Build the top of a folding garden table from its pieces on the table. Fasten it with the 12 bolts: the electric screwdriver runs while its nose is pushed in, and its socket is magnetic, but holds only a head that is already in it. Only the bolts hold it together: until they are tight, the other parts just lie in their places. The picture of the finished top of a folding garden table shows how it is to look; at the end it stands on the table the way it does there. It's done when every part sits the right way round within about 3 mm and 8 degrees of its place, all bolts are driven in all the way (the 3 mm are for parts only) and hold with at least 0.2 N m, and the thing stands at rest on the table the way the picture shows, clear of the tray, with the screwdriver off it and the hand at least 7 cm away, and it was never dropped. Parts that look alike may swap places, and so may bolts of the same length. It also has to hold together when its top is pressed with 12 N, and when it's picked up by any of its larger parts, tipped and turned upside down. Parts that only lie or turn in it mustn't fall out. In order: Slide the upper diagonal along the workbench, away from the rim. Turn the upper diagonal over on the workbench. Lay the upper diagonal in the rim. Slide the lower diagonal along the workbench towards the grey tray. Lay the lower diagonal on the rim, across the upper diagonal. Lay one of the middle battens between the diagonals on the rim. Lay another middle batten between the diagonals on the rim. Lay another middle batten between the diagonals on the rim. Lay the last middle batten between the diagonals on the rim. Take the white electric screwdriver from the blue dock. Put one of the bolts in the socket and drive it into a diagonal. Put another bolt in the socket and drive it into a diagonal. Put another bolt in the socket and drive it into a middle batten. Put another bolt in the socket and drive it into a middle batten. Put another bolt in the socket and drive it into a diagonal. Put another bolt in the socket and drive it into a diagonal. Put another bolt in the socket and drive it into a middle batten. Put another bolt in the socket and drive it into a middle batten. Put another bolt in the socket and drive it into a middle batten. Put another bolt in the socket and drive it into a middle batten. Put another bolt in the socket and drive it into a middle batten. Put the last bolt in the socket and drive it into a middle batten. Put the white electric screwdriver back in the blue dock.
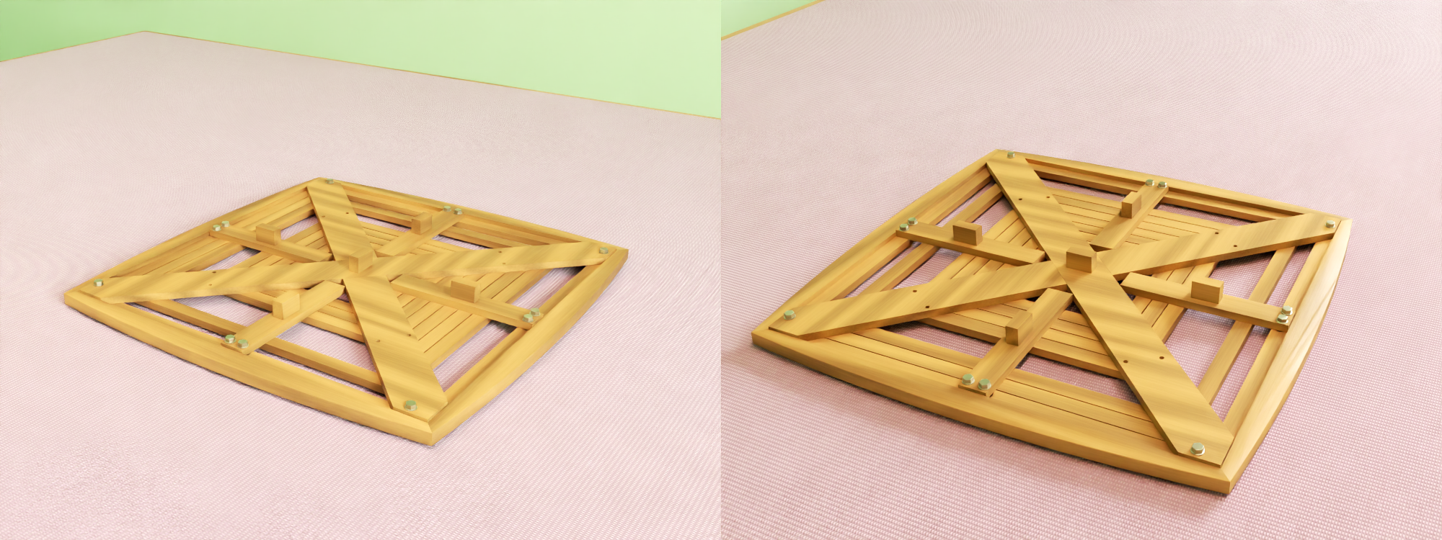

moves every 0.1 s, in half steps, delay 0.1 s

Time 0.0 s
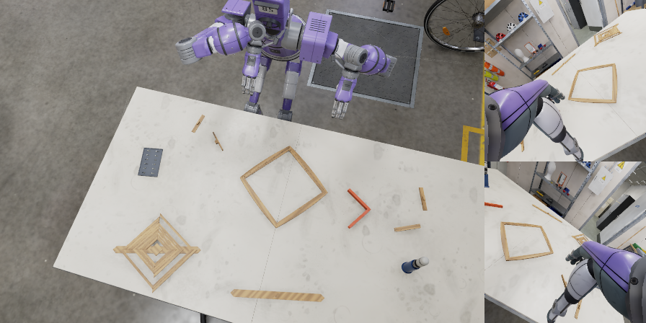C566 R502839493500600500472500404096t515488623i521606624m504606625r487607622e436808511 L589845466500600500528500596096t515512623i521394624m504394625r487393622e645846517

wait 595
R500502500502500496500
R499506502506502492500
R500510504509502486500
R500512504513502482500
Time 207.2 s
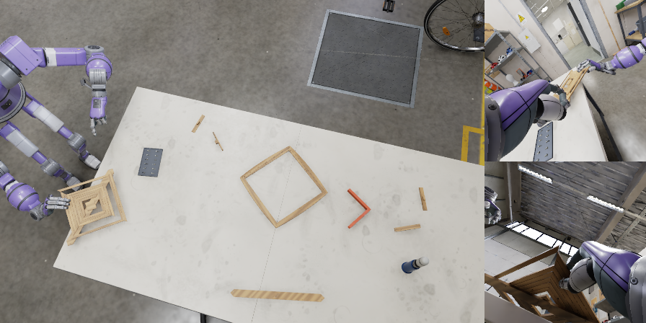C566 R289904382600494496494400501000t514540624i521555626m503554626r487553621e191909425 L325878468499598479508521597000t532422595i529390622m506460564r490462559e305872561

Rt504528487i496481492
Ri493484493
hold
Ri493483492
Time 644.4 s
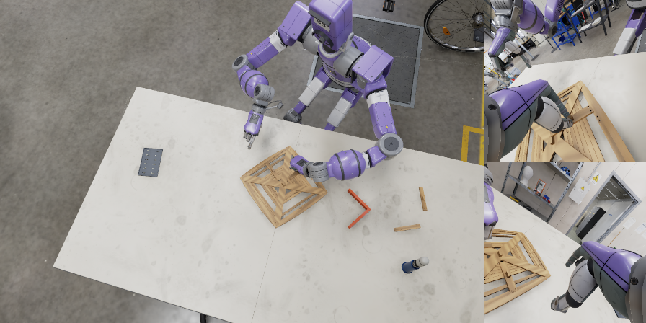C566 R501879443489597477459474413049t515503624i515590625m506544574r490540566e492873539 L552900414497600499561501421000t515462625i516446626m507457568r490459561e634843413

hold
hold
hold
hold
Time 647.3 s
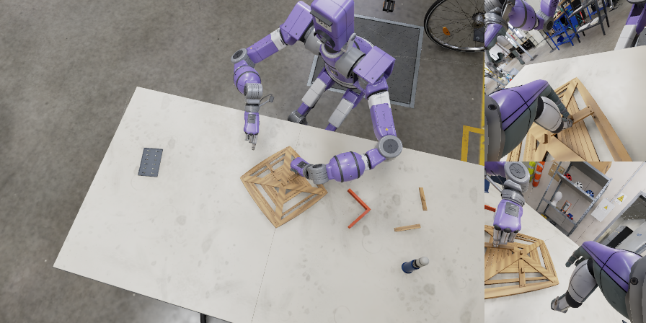C566 R501879443497596474490474404049t515503624i515590625m506544574r490540566e490870545 L552906415497600499561501421000t515462624i516446626m507457568r490459561e634846413

hold
R500500500500498500500
hold
hold
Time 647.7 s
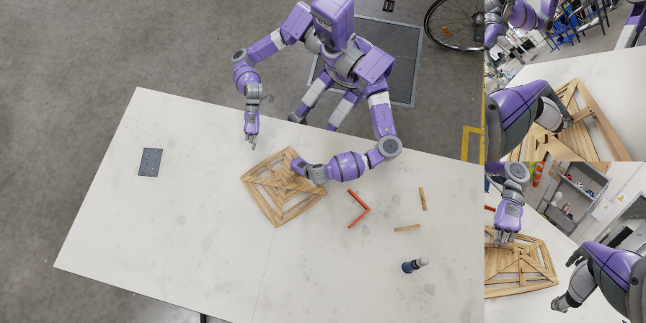C566 R501879443497597474491474404049t515503624i515590625m506544574r490540566e490870545 L552906415497600499561501421000t515462625i516446626m507457568r490459561e634846413

hold
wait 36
L500506500502502501500
L499520497509506500500
L497530496512508499500
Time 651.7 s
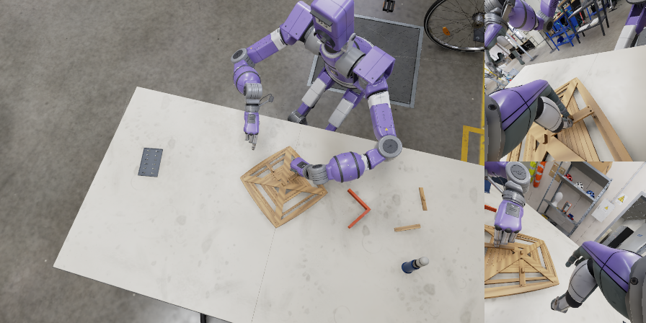C566 R501879443497596474491474404049t515503624i515590625m506544574r490540566e490870545 L552907415497600500560502420000t515462625i516446626m507457568r490459561e634846413

L496526498
L498514499503502499500
L500508500
L500506500
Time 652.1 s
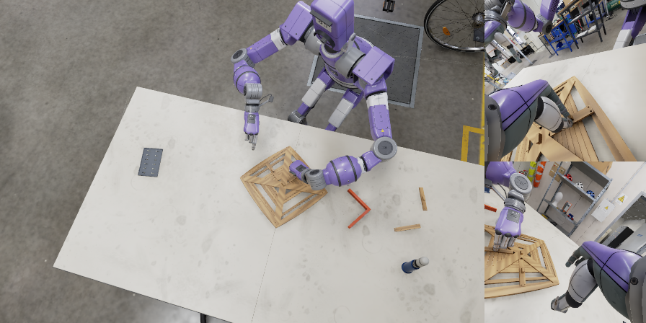C566 R501879443497596474491474404049t515503624i515590625m506544574r490540566e490870545 L551911415498600506557506418000t515462625i516446626m507457568r490459561e630849414

L500504500
hold
hold
hold
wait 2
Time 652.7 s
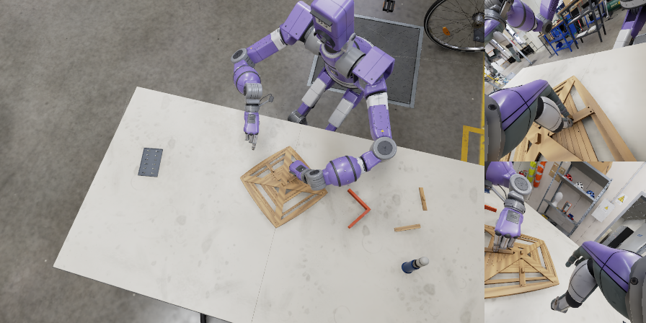C566 R501879443497596474491474404049t515503624i515590625m506544574r490540566e490870545 L551912415498600506557506418000t515463625i516445626m507457568r490459561e630849414

Lt500497499i500503499
Lt500501500i500499500
hold
Lt500502500i500498500
Lt500502500i500498500
Lt500503500i499497500
Lt500508500i499491500m500500502r500501502
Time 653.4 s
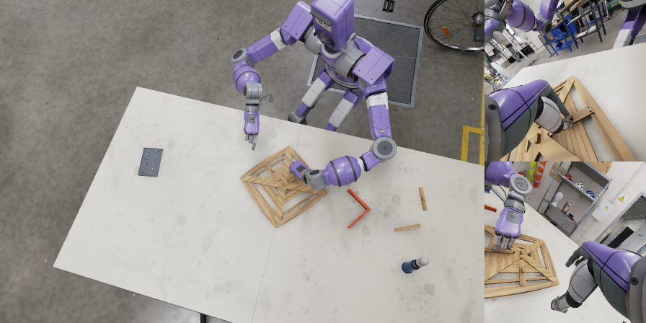C566 R501879443497596474491474404049t515503624i515590625m506544574r490540566e490870545 L551912415498600506557506418000t515465625i516443626m507457568r490459561e630849414

Lt500507500r500501504
Li499494499m500500505
Lm500500502r500500503
Lm500500502
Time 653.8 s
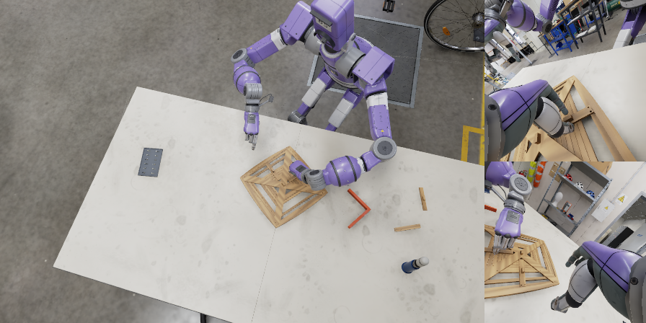C566 R501879443497596474491474404049t515503624i515590625m506544574r490540566e490870545 L551912415498600506557506418011t515472625i515436626m507457571r490460564e630849414

Lm500500502
L501494498
L501482498
L498470499
L498464499
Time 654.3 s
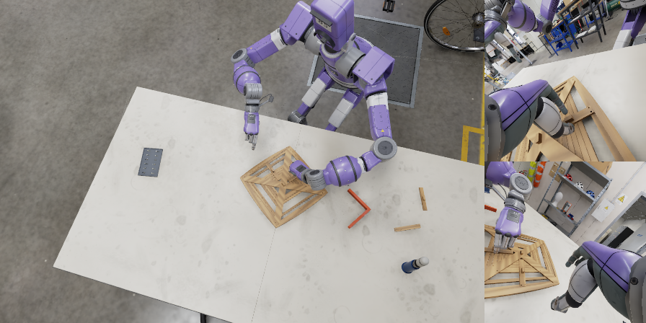C566 R501879443497596474491474404049t515503624i515590625m506544574r490540566e490870545 L552910414498600506558506418012t515472625i515435625m507457574r490460566e631848414

L500472500
L500486500
hold
hold
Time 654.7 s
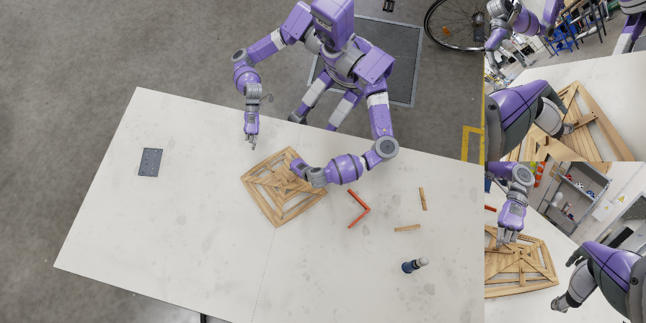C566 R501879443497596474491474404049t515503624i515590625m506544574r490540566e490870545 L551905414498600505557506418012t515472625i515435625m507457574r490460566e631847413

hold
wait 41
L496504498498502499500
L483516490493504497500e475498497
L473528483490506498500
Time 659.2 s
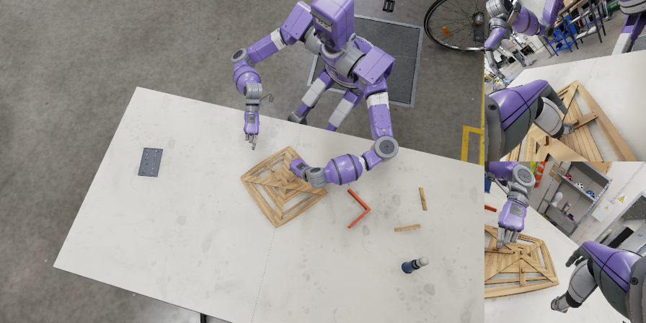C566 R501879443497596474491474404049t515503624i515590625m506544574r490540566e490870545 L550906414499600504556504418012t515472625i515435625m507457574r490460566e629847413

L476532486490504498500
L489530495
L497526496498502499500
L502520496
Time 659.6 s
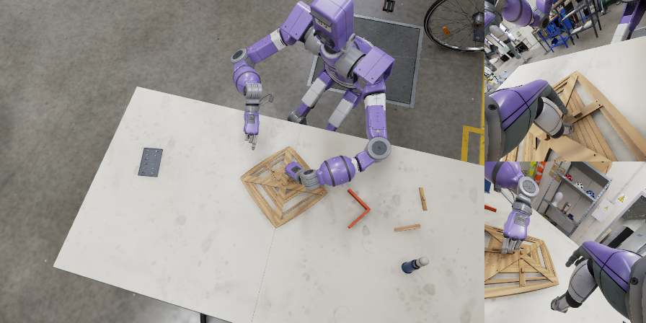C566 R501879443497596474491474404049t515503624i515590625m506544574r490540566e490870545 L547913411500600500555500416012t515472625i515435625m507457574r490460566e624849413

L503512495
L504504495
L505500494
L504500495
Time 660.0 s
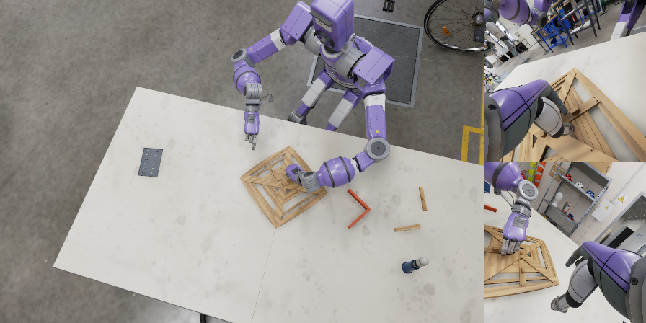C566 R501879443497596474491474404049t515503624i515590625m506544574r490540566e490870545 L548914410500600499554499416011t515472625i515435625m507457574r490460566e624850413

hold
hold
L499496502
L498490504
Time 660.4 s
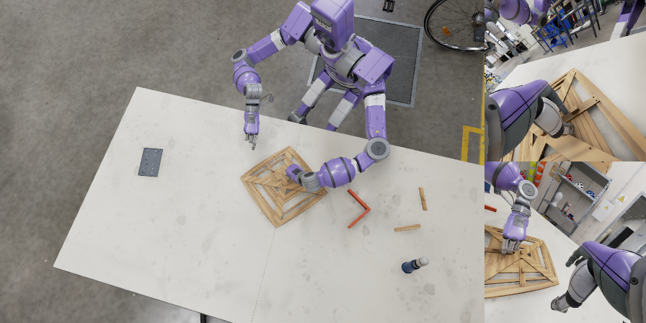C566 R501879443497596474491474404049t515503624i515590625m506544574r490540566e490870545 L548914410500600500554499416012t515472625i515435625m507457574r490460566e624850413

L499480502
L501470503
L508466511
L515470516
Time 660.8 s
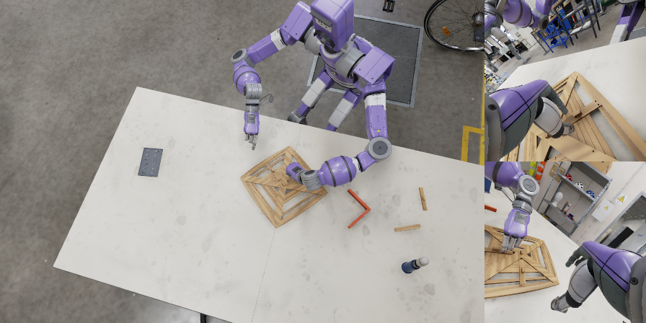C566 R501879443497596474491474404049t515503624i515590625m506544574r490540566e490870545 L548909411500600499554499416012t515472625i515435625m507457574r490460566e625848413

L519480520e527484499
L518490518
hold
hold
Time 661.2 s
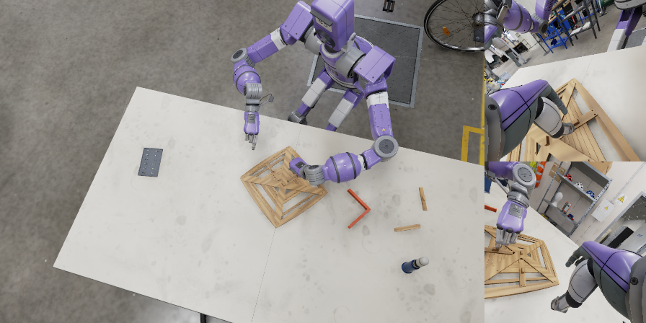C566 R501879443497597474491474404049t515503624i515590625m506544574r490540566e490870545 L552906414500600499554499416012t515472625i515435625m507457574r490460566e631845413

L500500500
hold
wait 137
Le502522505
Le502540510
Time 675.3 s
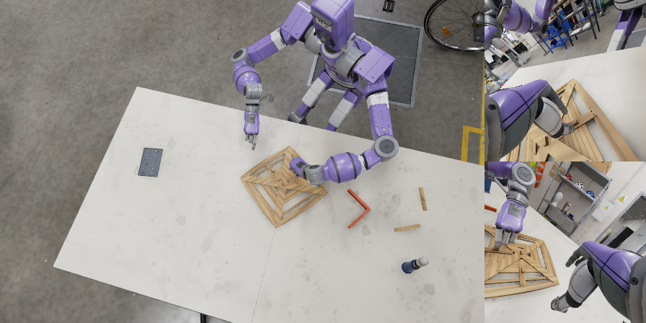C566 R501879443497596474491474404049t515503624i515590625m506544574r490540566e490870545 L552905414500600499554499416012t515472625i515435625m507457574r490460566e631847413

Le501546512
Le498544513
Le496544513
Le494546517
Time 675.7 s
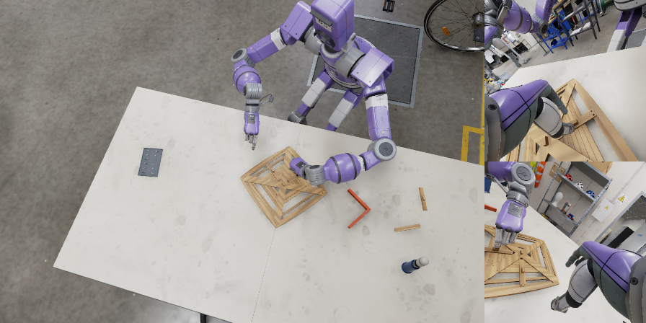C566 R501879443497596474491474404049t515503624i515590625m506544574r490540566e490870545 L552906414500600500554500416012t515472625i515435625m507457574r490460566e631856416

Le491546518
Le489546519
Le485548522
Le482548525
